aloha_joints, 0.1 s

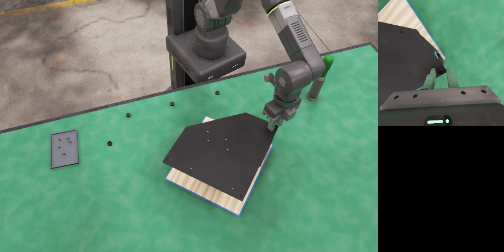R joints 4 39 77 0 64 -4, 590 -107 141, 0 -1 -100, 0 100 -1, 26. Torso joints 380. Camera 996 -699 1057, -49 31 -81, 53 85 0
[0.078, 0.682, 1.336, -0.001, 1.122, -0.077, 0.24, 0.380]

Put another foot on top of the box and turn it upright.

[0.082, 0.655, 1.319, 0.005, 1.168, -0.102, 0.37, 0.380]
